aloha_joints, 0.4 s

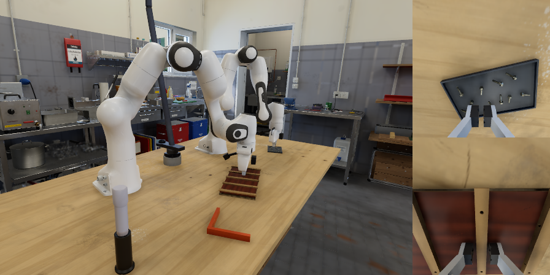R joints 38 34 13 122 -17 25 43, 407 84 29, 0 1 -100, -35 94 0, 21. L joints -65 17 16 154 -25 11 -17, 349 632 43, 0 0 -100, -13 99 0, 6. Camera 904 -931 464, -57 79 -23, 81 59 2
[-1.135, 0.293, 0.279, 2.690, -0.440, 0.184, -0.295, 0.08, 0.663, 0.598, 0.218, 2.132, -0.288, 0.436, 0.754, 0.27]

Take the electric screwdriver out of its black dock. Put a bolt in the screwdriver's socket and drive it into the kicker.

[-1.135, 0.293, 0.279, 2.690, -0.440, 0.184, -0.296, 0.10, 0.662, 0.593, 0.220, 2.131, -0.286, 0.445, 0.753, 0.29]
